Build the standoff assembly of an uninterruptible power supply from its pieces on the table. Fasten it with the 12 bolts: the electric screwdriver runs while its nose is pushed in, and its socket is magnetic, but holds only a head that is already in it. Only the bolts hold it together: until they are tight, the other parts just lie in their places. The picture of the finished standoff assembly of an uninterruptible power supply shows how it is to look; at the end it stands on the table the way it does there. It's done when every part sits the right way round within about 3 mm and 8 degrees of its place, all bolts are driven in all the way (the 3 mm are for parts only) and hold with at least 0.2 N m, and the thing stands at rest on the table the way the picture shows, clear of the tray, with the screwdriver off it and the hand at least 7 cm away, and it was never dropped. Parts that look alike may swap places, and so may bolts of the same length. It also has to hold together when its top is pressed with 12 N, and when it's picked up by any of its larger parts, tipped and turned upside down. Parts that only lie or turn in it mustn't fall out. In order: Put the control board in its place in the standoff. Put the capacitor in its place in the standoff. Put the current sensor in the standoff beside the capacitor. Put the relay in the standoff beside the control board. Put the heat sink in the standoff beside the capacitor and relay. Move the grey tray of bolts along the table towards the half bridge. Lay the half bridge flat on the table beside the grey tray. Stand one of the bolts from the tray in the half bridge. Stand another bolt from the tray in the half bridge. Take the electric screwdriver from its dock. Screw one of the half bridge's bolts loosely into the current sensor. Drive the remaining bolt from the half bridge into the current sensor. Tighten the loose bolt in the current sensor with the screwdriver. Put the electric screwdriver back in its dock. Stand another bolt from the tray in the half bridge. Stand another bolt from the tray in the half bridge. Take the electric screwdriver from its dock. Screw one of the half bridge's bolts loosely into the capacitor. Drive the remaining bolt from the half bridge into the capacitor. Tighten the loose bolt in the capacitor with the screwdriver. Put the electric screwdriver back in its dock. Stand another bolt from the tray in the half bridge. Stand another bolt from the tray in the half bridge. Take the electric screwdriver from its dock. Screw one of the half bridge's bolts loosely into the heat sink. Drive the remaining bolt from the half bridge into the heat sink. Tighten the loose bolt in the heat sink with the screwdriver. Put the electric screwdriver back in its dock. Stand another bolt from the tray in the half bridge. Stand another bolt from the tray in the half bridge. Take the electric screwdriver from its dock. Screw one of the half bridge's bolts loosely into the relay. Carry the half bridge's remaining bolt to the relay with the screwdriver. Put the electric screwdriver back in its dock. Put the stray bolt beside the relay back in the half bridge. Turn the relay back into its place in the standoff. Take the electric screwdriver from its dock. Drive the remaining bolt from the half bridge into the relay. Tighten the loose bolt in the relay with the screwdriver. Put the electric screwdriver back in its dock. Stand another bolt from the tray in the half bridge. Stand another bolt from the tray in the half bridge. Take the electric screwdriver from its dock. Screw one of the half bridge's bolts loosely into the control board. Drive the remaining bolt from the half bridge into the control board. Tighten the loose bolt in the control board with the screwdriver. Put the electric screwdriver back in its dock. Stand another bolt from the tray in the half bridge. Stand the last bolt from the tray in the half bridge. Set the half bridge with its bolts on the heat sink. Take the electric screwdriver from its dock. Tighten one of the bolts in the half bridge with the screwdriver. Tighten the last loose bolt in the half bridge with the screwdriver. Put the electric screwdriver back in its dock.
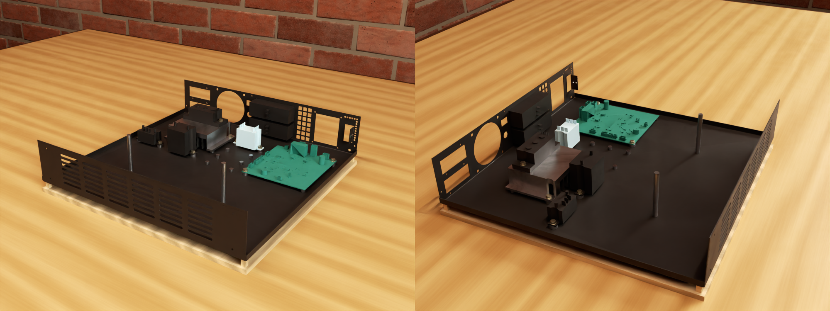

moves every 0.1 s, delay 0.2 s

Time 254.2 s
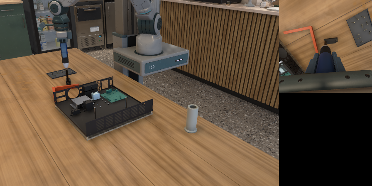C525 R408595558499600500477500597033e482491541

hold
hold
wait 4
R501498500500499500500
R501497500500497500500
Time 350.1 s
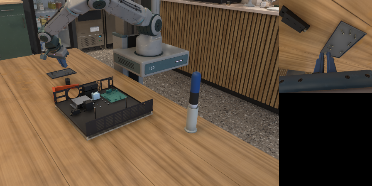C525 R397619586518589541410498543006e457521534

R505501483491529508500e502491505
R504500484492528509500
R503501484494528510500
R504501484495528510500
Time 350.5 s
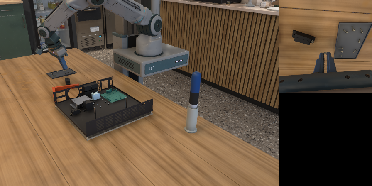C525 R400620580521596520435498576006e456517538

R504500484495528511500
R503500485496529511500
R502500486498529511500e517494488
R501500487500528511500
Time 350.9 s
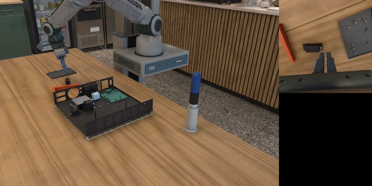C525 R401620574512599505470499595006e460513537

R501500487501528512500
R502500488502528512500
R503500489503528512500
R503501489504528511500e529512474
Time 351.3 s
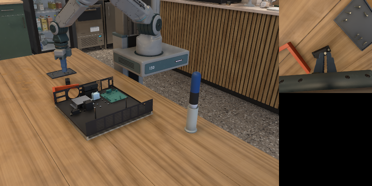C525 R402620568497600502511498599006e467511532

R504502490505529510500
R504502490506529510500
R505502490507529510500
R505503490508528509500
